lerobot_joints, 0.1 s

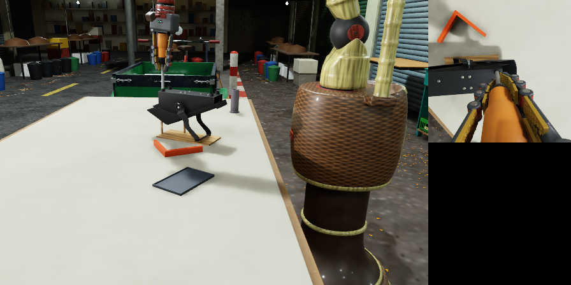R joints -2 20 21 82 -2 51 117, 681 17 263, 9 -3 -100, 91 -39 9, 26. Torso joints 215. Base. Camera 456 1288 400, 3 -95 -31, -100 -3 1
{"j1.pos": -2.3, "j2.pos": 20.5, "j3.pos": 21.4, "j4.pos": 81.8, "j5.pos": -2.4, "j6.pos": 51.3, "j7.pos": 117.2, "grip.pos": 19, "t1.pos": 214.6, "forward.pos": 0.0, "left.pos": 0.0, "turn_left.pos": 0.0}

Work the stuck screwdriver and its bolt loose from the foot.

{"j1.pos": -3.3, "j2.pos": 18.7, "j3.pos": 24.3, "j4.pos": 85.5, "j5.pos": -6.8, "j6.pos": 43.6, "j7.pos": 121.6, "grip.pos": 5, "t1.pos": 213.6, "forward.pos": 0.0, "left.pos": 0.0, "turn_left.pos": 0.0}
